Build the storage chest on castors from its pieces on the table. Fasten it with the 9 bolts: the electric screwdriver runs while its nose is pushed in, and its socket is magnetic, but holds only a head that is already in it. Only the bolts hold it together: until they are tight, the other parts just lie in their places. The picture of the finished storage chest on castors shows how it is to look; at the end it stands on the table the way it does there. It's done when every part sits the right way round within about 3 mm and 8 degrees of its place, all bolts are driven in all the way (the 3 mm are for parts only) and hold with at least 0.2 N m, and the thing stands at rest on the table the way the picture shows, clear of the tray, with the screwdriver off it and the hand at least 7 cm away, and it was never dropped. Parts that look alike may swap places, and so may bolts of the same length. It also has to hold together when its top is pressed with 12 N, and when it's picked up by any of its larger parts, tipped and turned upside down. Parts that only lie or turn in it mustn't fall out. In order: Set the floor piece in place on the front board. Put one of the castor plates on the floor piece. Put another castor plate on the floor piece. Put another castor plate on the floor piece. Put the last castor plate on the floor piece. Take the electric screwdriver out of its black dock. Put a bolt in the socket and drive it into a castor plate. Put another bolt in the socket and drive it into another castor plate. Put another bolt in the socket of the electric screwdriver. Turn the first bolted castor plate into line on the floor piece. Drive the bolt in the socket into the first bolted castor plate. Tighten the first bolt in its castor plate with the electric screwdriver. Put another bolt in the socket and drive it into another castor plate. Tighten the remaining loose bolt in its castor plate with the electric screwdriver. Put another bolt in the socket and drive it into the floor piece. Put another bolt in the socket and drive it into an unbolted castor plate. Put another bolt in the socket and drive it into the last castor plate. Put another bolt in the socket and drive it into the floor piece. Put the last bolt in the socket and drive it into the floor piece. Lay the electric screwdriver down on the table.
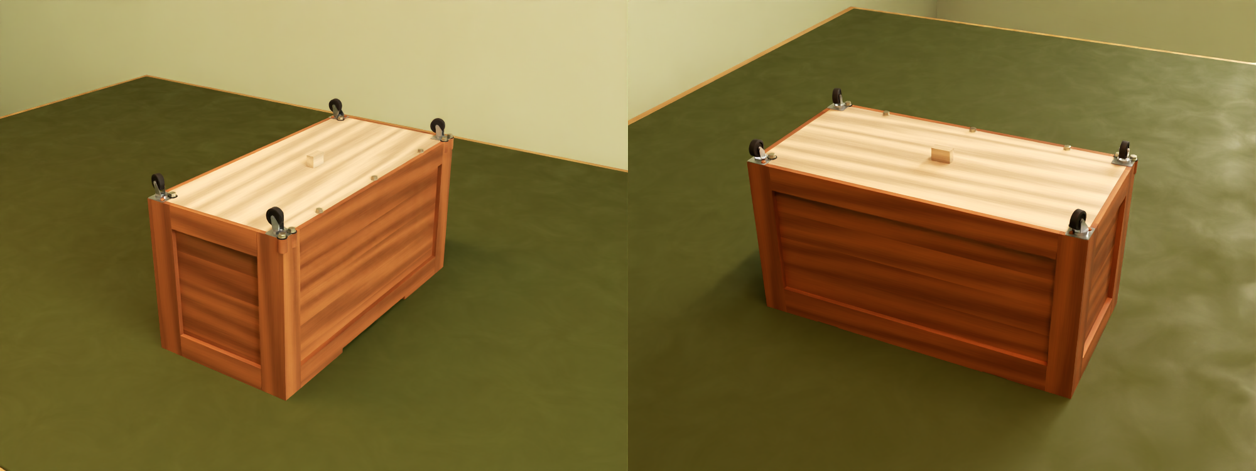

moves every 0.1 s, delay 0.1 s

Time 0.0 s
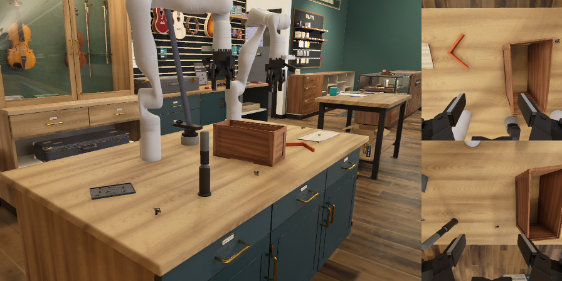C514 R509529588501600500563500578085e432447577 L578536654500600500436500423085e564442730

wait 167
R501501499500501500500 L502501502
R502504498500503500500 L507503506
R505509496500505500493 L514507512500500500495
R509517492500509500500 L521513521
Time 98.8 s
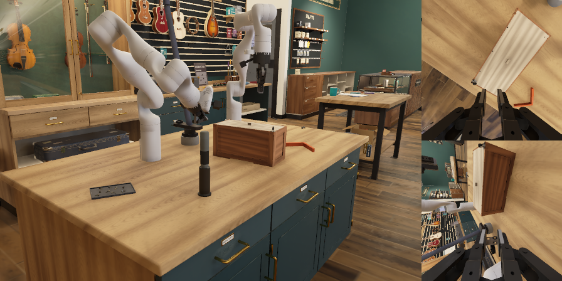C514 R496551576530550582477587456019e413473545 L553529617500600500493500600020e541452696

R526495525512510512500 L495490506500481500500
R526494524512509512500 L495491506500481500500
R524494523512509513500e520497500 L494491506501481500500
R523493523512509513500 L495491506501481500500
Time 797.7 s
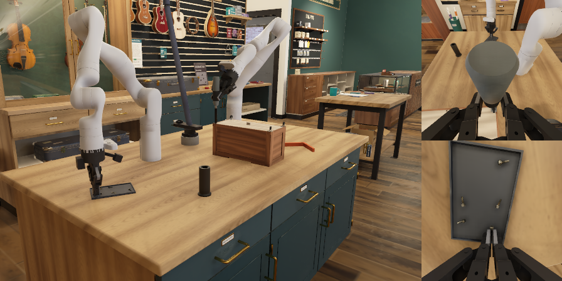C514 R401609515500600500552500415002e388467562 L506541640451565441423501564030e595456738

hold
hold
hold
hold
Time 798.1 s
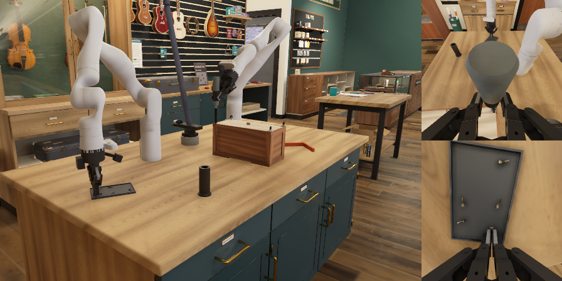C514 R401609515500600500552500415002e388467562 L506541640451565441423501564030e595456738

hold
L500502500
L501503500
L501503500
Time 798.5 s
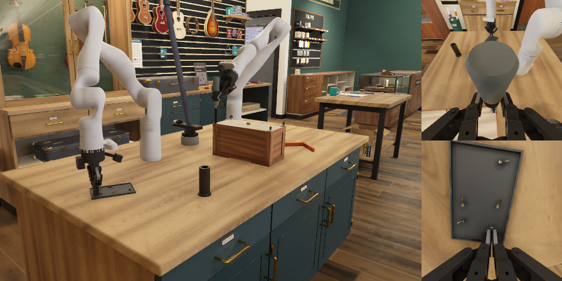C514 R401609515500600500552500415002e388467562 L506541641451565441423501564030e595456738

hold
L500503500
hold
L500502500
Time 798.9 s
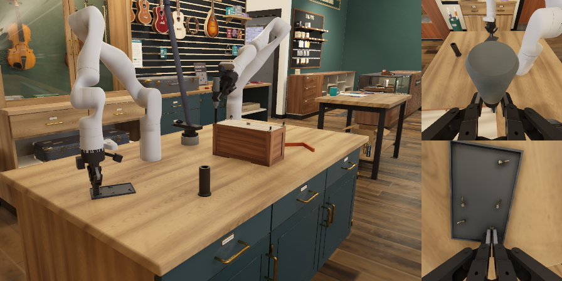C514 R401609515500600500552500415002e388467562 L506542640451565441423501564030e594456738

hold
hold
hold
hold
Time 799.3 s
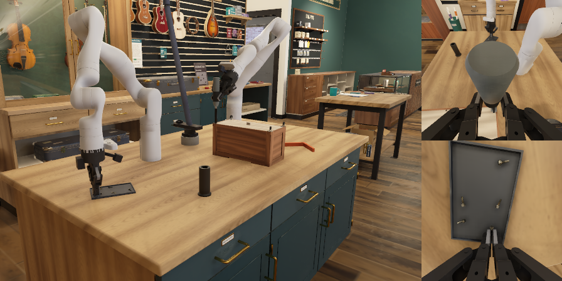C514 R401609515500600500552500415002e388467562 L506542640451565441423501564030e595456738

hold
hold
hold
hold
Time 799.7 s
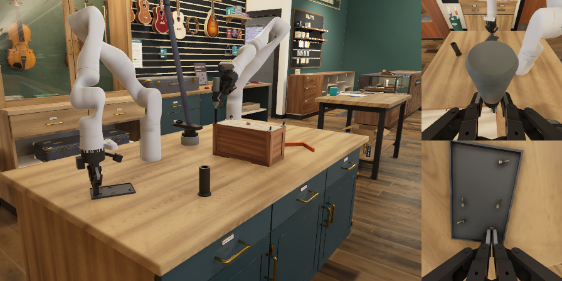C514 R401609515500600500552500415002e388467562 L506542640451565441423500564030e595456738

hold
L500502501
hold
L500503501
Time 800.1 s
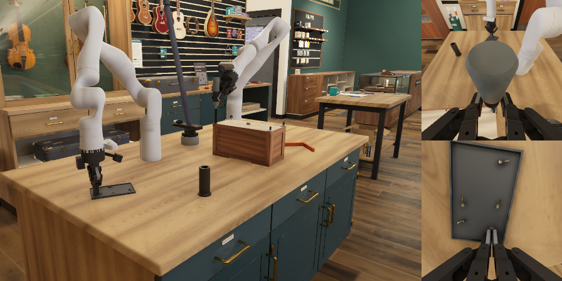C514 R401609515500600500552500415002e388467562 L506542640451565441423500564030e595456738

hold
L501502501
hold
L500503500
